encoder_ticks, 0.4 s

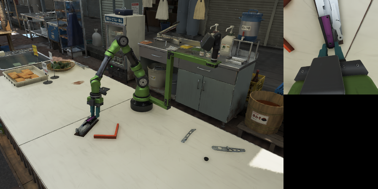R joints 35 22 22 125 -9 32 -47, 357 -71 45, 17 9 -98, 42 -91 -1, 26. Camera 954 982 785, -62 -64 -45, -72 69 1
2445,2294,2294,3467,1944,2410,1508,26

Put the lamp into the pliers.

2379,2308,2251,3434,1876,2469,1562,21
